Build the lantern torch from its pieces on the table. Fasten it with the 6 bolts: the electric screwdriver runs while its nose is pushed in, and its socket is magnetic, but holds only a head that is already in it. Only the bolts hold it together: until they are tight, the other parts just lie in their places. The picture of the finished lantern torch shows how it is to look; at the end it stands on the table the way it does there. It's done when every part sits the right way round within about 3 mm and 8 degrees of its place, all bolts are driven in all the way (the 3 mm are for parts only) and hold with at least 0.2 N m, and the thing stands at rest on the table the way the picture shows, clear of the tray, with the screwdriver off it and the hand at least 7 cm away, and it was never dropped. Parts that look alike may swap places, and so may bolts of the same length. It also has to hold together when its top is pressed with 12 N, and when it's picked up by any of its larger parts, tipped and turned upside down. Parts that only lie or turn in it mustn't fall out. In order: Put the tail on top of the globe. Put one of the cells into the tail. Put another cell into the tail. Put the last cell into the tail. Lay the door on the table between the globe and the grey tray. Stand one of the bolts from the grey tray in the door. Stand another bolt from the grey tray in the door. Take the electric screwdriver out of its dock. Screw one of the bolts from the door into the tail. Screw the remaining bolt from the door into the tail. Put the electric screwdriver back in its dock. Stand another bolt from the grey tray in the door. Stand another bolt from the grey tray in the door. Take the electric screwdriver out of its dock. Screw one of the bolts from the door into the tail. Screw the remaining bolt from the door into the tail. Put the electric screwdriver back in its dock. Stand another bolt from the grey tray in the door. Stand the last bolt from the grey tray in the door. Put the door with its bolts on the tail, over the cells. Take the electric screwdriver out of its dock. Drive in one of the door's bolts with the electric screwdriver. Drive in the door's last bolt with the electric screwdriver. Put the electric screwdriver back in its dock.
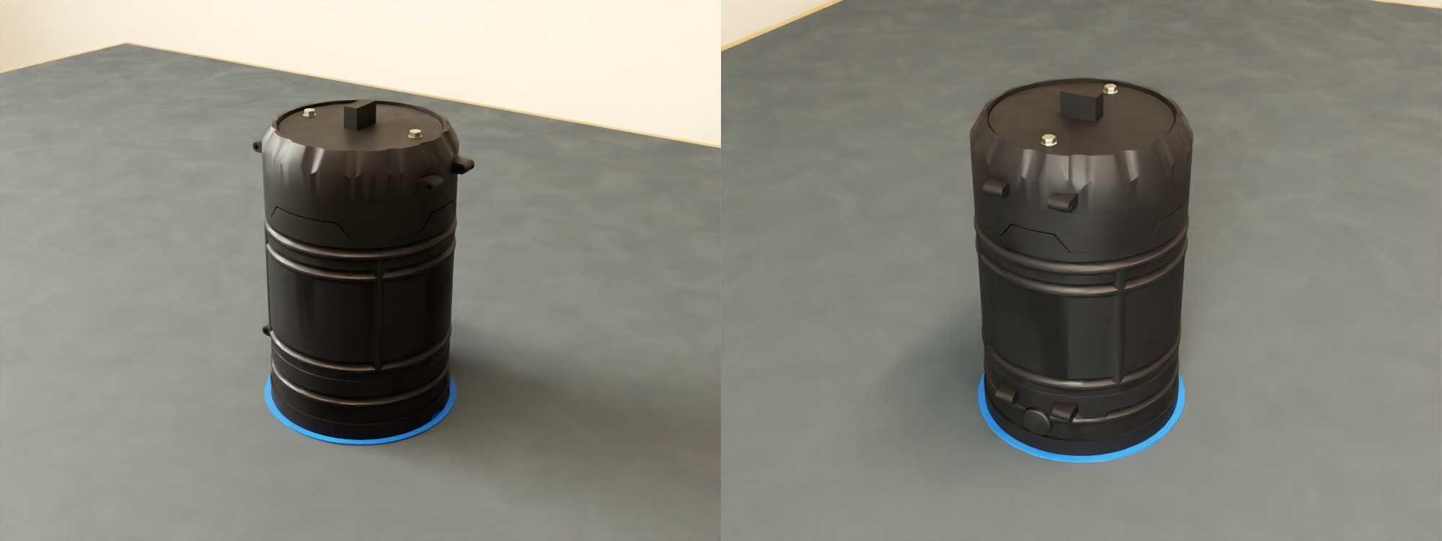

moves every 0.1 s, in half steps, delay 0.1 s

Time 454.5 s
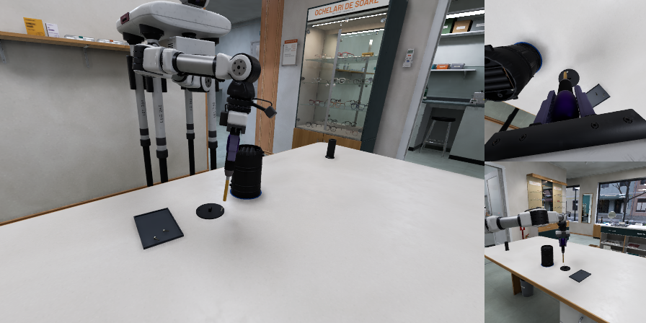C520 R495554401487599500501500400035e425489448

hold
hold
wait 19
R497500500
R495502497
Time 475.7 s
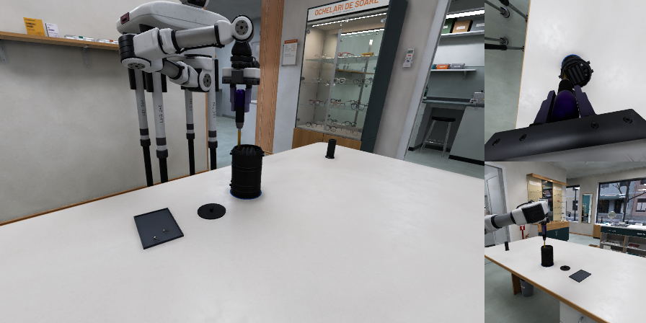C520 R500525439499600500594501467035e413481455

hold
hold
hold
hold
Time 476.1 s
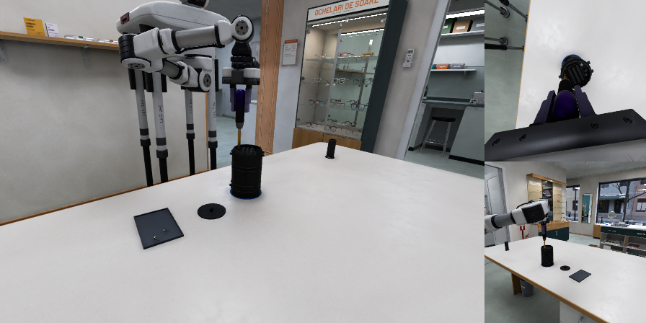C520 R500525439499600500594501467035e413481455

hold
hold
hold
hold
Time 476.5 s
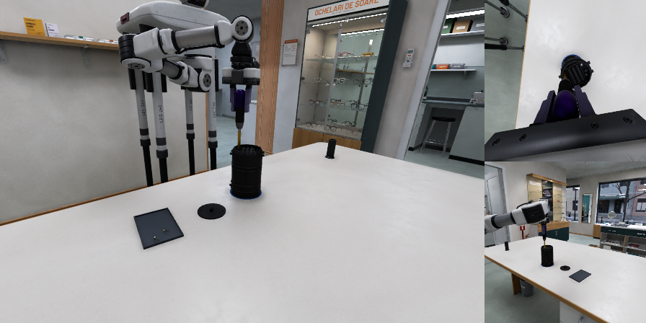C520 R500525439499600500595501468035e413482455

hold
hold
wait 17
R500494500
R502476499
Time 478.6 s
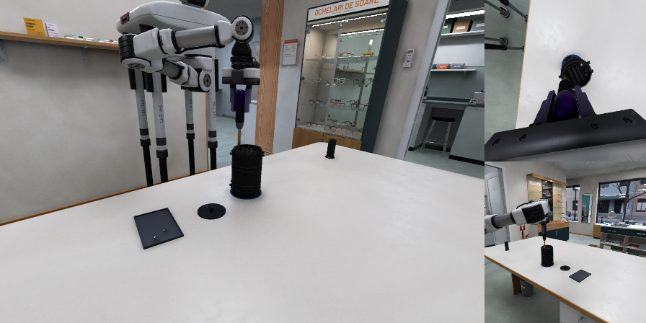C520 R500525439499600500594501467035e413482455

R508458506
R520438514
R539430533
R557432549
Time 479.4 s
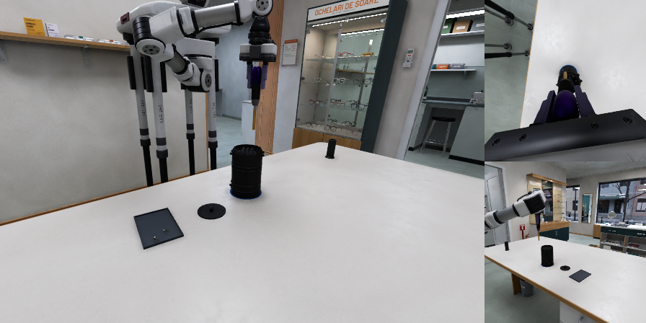C520 R517505453499600500594501467035e432467453

R585488569
R587494571
R588496572
R588498572
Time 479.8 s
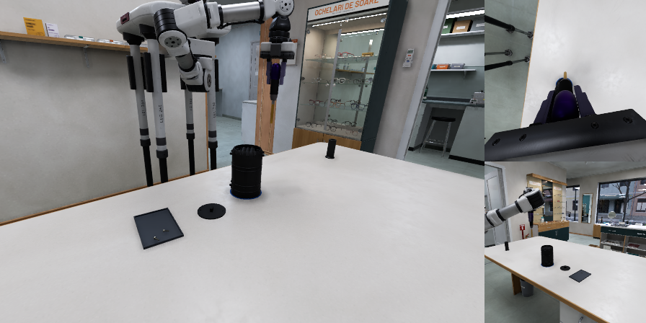C520 R533503465499600500594501467035e446464453

R588498572
R588498575e604512511
R586500576
R585504575
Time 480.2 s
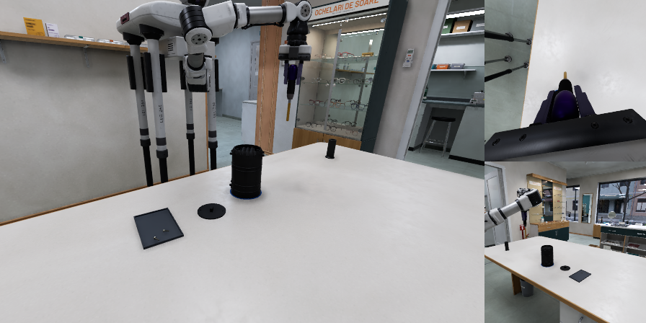C520 R551503480498600500594501467035e466462455

R585506572
R585508572
R585512569
R585516569
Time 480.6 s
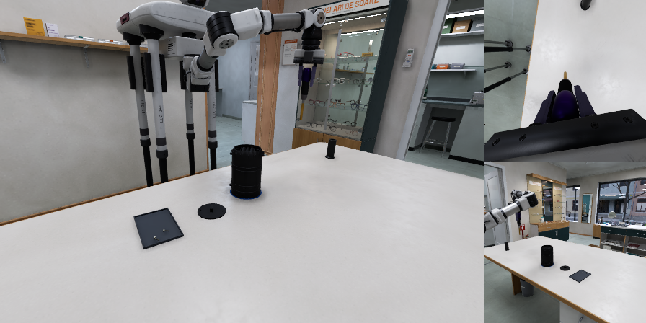C520 R568504495498600500594502467035e486463462

R585522572
R584524573
R582528572
R581532568
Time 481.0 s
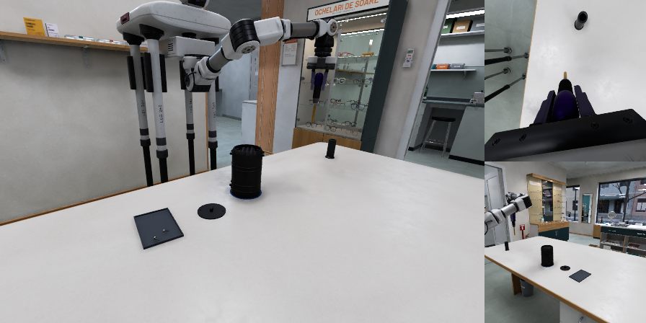C520 R587509512498600500594502466035e509466477

R583538566
R583542566
R581542568
R579540564
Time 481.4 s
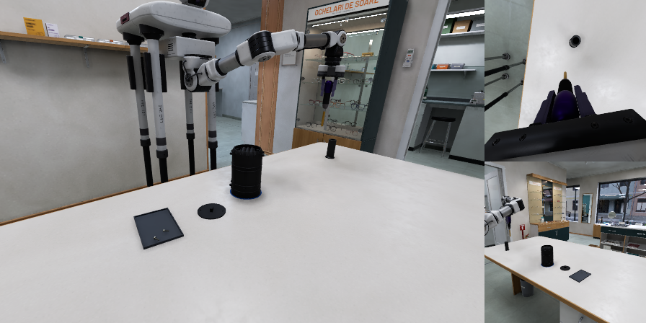C520 R602516524498600500594502467035e521471489

R577540560
R575540557
R555542540
R530542519
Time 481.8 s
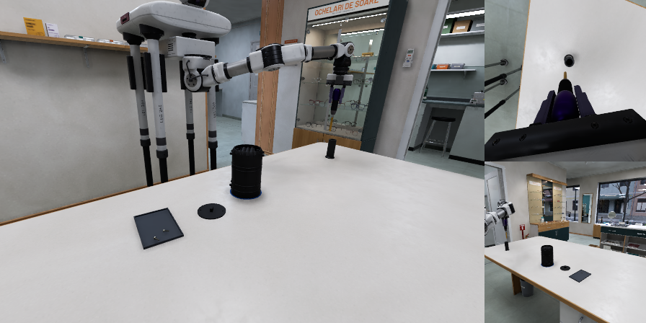C520 R618524537498600500594502467035e533479510

R511530501
R503512497
hold
hold
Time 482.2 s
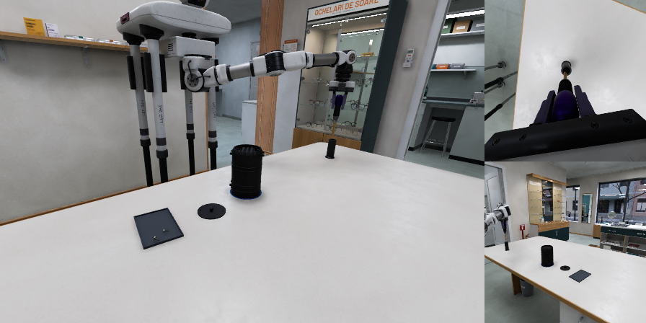C520 R622531539499600500594501467035e535483516

hold
hold
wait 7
R500510500
R502532499500500497500
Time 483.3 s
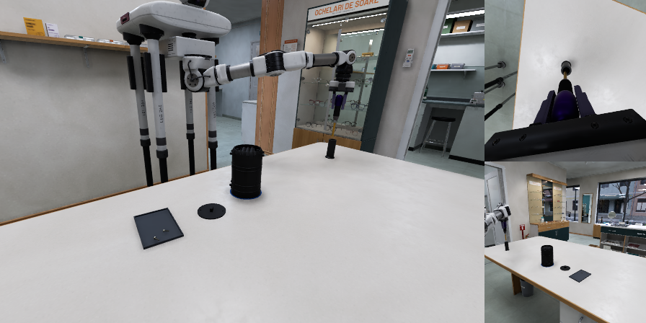C520 R622531540499600500594501467035e535483515

R502554499
R500568500
R500576503
R501580502e501532489
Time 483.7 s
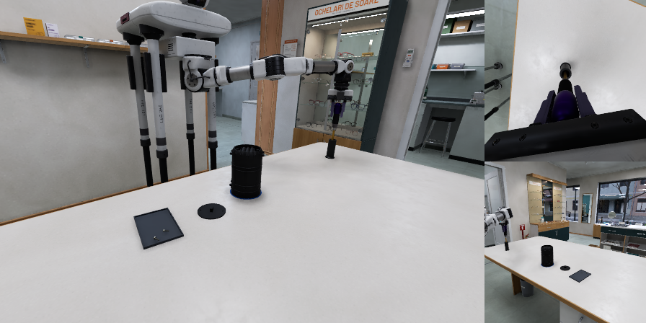C520 R622545540500600500594500467035e536489512

R501570502
R500550500
R498534501
R500520500
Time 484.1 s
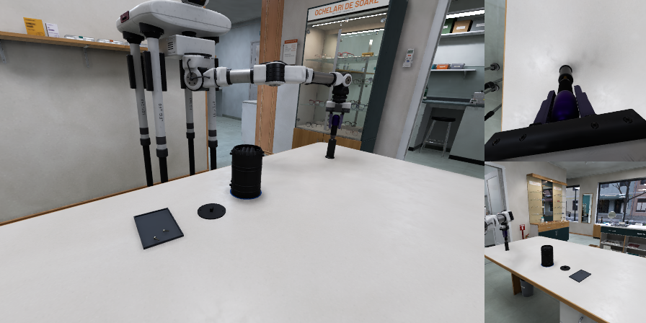C520 R622557540500600500594500467035e536494511

R500514500
hold
R497500500500500500500
hold
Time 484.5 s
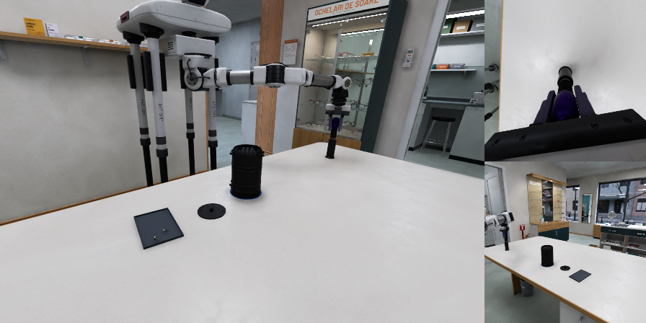C520 R622559540501600501594499467035e536495511

hold
R499498498500500503521
R497500500
hold
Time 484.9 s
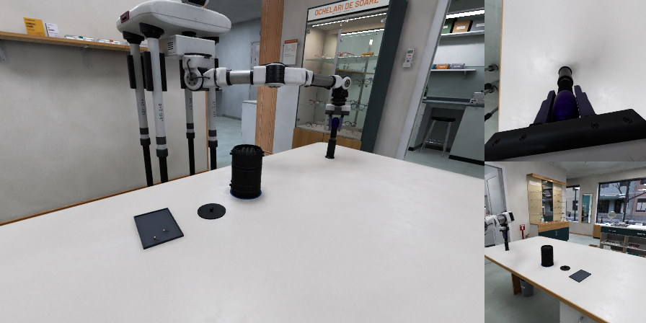C520 R622559540501600501594499467035e536495510

R497500500
hold
R500500500500500500500
hold
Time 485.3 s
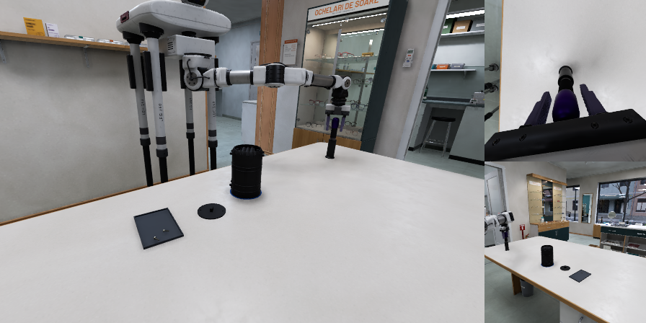C520 R622559540500600501594500467056e536495510

hold
hold
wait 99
R500494500500502500500
R500474500500510500500
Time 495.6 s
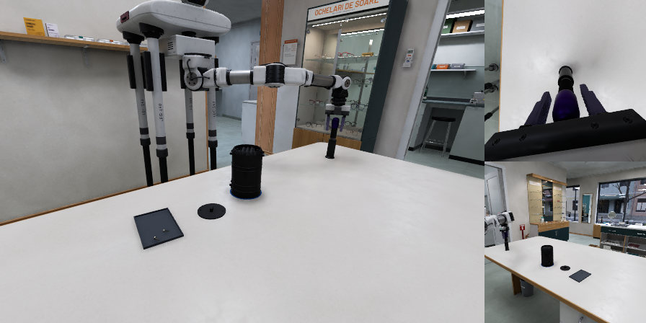C520 R622558540501600501594500467056e536495510

R500448500500522500500
R502420499500536500500
R495410491500546500500
R475424471500550500500
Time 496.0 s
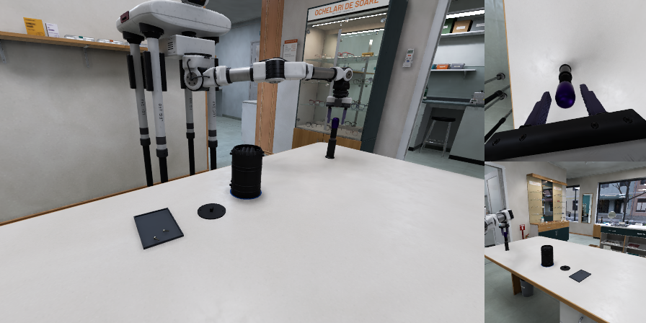C520 R622544539501600500584499446056e535488511

R450452448501552502500
R429478429501552502500
R418494423501552502500
R416500419501552502500
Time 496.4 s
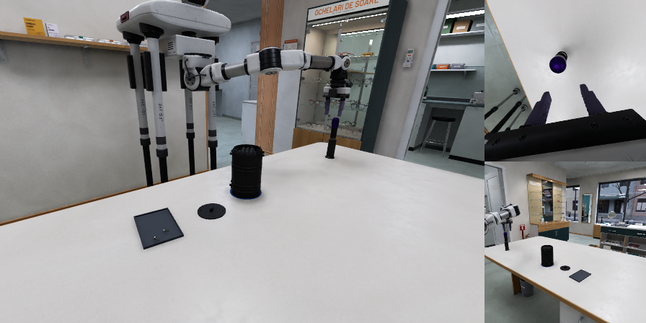C520 R612538529501600501563500422056e529482497

R418502420501552502500
R418502420500550503500
R418502420500550503500
R417500418501550502500
